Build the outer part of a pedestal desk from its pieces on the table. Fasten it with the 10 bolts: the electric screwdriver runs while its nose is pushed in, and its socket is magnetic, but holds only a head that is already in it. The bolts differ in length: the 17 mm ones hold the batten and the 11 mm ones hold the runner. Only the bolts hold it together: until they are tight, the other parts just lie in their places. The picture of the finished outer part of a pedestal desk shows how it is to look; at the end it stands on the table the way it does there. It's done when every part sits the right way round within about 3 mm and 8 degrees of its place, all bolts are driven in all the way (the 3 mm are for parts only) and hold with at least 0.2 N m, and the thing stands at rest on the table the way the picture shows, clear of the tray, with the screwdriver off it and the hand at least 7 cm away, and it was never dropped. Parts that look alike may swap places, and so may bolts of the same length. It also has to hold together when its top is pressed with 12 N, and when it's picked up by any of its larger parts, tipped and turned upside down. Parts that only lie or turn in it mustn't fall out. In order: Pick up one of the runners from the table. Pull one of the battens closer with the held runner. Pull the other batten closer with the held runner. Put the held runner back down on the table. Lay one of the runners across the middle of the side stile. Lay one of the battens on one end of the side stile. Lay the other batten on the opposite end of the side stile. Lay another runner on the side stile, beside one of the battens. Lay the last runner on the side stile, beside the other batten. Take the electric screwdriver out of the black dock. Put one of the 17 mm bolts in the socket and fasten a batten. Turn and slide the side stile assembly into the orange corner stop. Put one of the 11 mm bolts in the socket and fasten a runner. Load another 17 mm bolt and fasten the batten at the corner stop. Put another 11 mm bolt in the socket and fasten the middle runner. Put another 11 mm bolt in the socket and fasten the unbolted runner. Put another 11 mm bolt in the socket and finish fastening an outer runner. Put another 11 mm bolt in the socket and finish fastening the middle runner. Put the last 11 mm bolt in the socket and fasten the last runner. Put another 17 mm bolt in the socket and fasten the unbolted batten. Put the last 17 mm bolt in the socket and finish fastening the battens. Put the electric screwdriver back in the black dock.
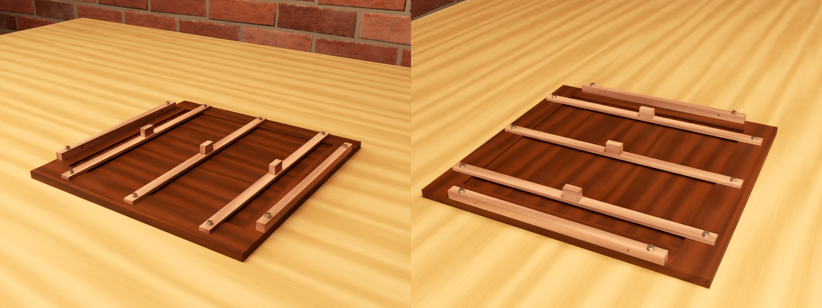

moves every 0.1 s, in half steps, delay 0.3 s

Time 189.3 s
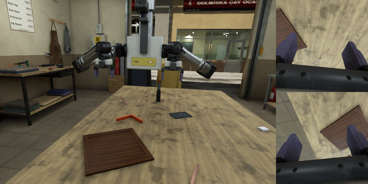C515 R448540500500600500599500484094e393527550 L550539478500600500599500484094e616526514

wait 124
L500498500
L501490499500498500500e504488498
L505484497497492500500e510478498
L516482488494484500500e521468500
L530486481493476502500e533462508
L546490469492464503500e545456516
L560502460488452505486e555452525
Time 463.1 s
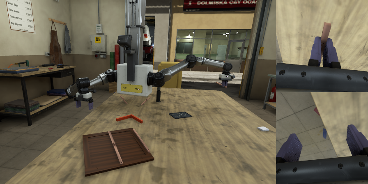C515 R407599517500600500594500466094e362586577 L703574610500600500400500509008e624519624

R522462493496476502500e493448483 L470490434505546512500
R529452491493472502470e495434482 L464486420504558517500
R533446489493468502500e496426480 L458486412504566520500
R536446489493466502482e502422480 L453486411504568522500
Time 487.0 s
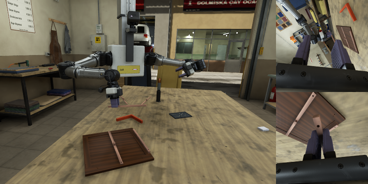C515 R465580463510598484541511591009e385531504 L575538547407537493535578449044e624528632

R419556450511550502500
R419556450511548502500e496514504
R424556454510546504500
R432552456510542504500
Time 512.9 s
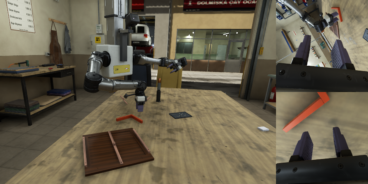C515 R505602525500600499472501596044e436547485 L573538611423537448556578472044e574528708

R509502604500464500500
R511504606501462501500
R512504607501462501500
R512504607500462500500e579514549
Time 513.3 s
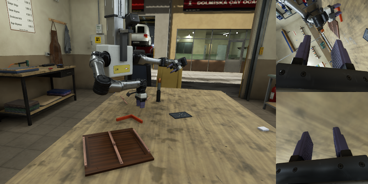C515 R508603546500600499448501586044e449551491 L573538611423537448556578472044e574528708

R509504607500464500500
R508504606501464499500
R506504604501464499500
R506504599500464500500
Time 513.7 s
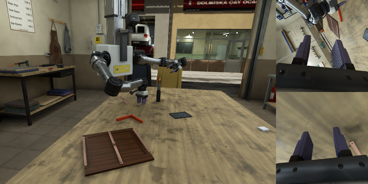C515 R510604568500600499427500568044e465555501 L573538611423537448556578472044e574528708

R506506593501466501500
R505510579501470501500
R504514562500476500500
R502514540500484500500
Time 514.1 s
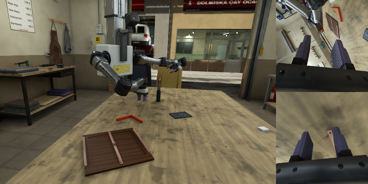C515 R511605589500600500412500548044e479558514 L573538611423537448556578472044e574528708

R503512521500492500500
R502508507
hold
hold
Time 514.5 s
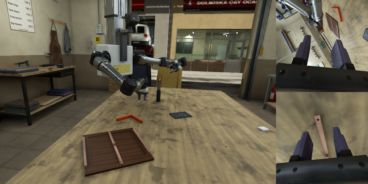C515 R512608599500600499407500536044e485560522 L573538611423537448556578472044e574528708

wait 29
R500500500500498500503
R500504500
R501506501500500500497
R503508503
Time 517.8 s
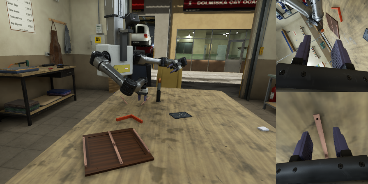C515 R512608599500600499407500536044e485560522 L573538611423537448556578472044e574528708

R503508503
R503510503500500500497
R503510503
R504510504500500500497
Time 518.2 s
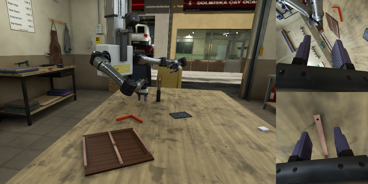C515 R513610599500600499407500536047e485561523 L573538611423537448556578472044e574528708

R504510504500500500497
R503510505
R502510504
R503510503501500499497
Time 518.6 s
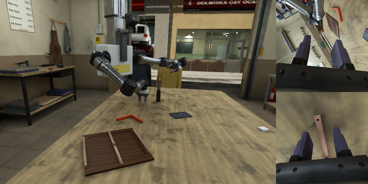C515 R513612599500600499407500536044e485562524 L573538611423537448556578472044e574528708

R504510501
R504510501
R501508501
R501508501500500500497
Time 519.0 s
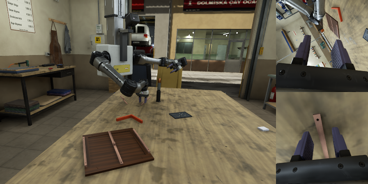C515 R514614600500600500407500536041e484563525 L573538611423537448556578472044e574528708

R500506500
R500506500500500500497
R500506500
R500506500
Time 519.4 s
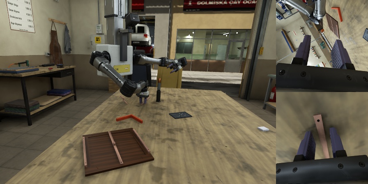C515 R515616600500600500407500536032e484563525 L573538611423537448556578472044e574528708

R500506500
R500500500
hold
R500500500500500500503
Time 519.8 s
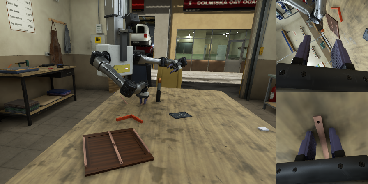C515 R515617600500600500407500536029e484564525 L573538611423537448556578472044e574528708

R500500500500500500503
R500500500500500500503
R500500500500500500503
R500500500500500500497
hold
R500502500
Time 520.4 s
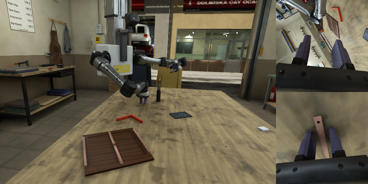C515 R515617600500600500407500536032e484564525 L573538611423537448556578472044e574528708

hold
R500504500500500500497
hold
R500504500500500500497
hold
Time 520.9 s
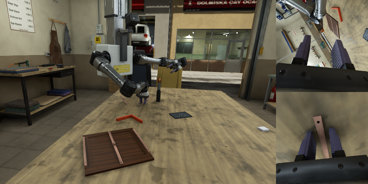C515 R515617600500600500407500536027e484564525 L573538611423537448556578472044e574528708

R500504500500500500497
hold
R500504500500500500497
hold
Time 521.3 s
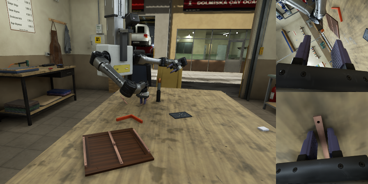C515 R515617600500600500407500536021e484564525 L573538611423537448556578472044e574528708

R500504500500500500497
hold
R500504500500500500497
hold
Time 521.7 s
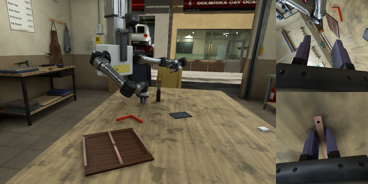C515 R515617600500600500407500536015e484564525 L573538611423537448556578472044e574528708

R500504500500500500497
hold
R500504500500500500497
hold
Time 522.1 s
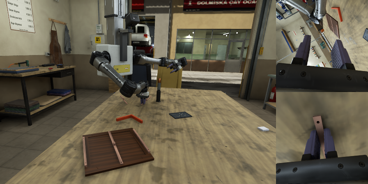C515 R515617600500600500407500536012e484564525 L573538611423537448556578472044e574528708

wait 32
R500502500
R500496500500502500500
R499486499500504500500
R491476492500508500500
R482470484500512500500
R467468471500520500500
R454470459500528500500
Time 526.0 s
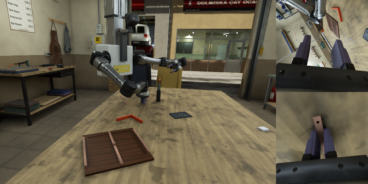C515 R514615600500600500407500538011e484563524 L573538611423537448556578472044e574528708

R440482444499534501500
R431492436499538501500
R428498428500542500500
R427498425500542500500
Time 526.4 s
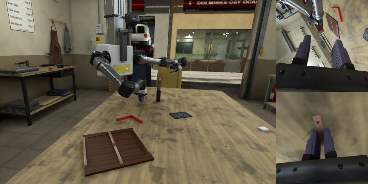C515 R507609594500600500415500552011e477563516 L573538611423537448556578472044e574528708

R431498421500544500500
R436498419500546500500
R438498416499546501500
R442498414499546501500e389474444
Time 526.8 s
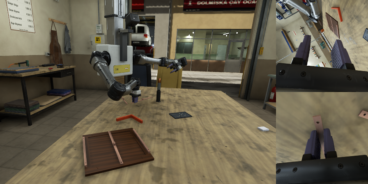C515 R492608579500600500434500575011e458564502 L573538611423537448556578472044e574528708

R449496412500546500500
R458494409500548500500
R463494406500550500500
R467496401500550500500
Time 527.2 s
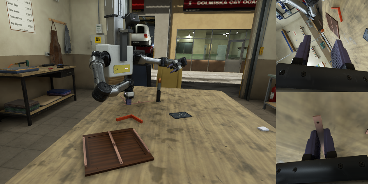C515 R479607561500600500462500593011e434560491 L573538611423537448556578472044e574528708

R471498400500550500500
R478498398500550500500
R485498399500550500500
R491498399500550500500
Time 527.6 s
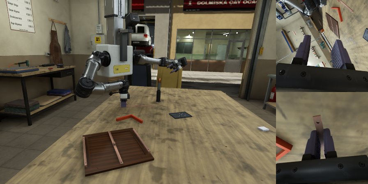C515 R472606542500600500497500600011e411551485 L573538611423537448556578472044e574528708

R498496397500548500500
R505494395499548501500e467464498
R513492394499548501500
R519494397499546499500
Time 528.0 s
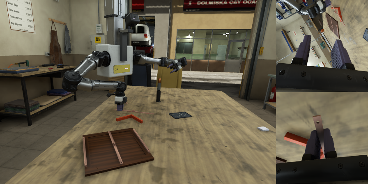C515 R469606521500600500532500595011e397542485 L573538611423537448556578472044e574528708

R521496398499544499500
R522496397500544500500
R528496399500544500500
R532498400499544499500
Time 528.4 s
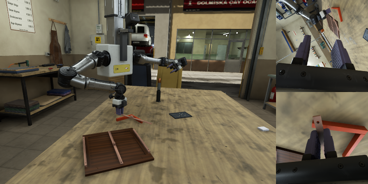C515 R472604499500600500562500579011e394538484 L573538611423537448556578472044e574527708

R536502409499540499500
R537508416500536500500e545506492
R534512431499530501500
R525512447497524500500
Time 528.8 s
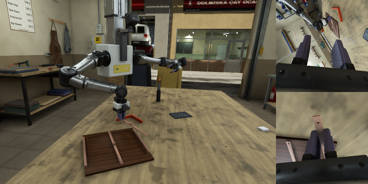C515 R477604478500600500583500555011e399539483 L573538611423537448556578472044e574527708

R515512468499516499500
R506512484499510499500
R502508494
hold
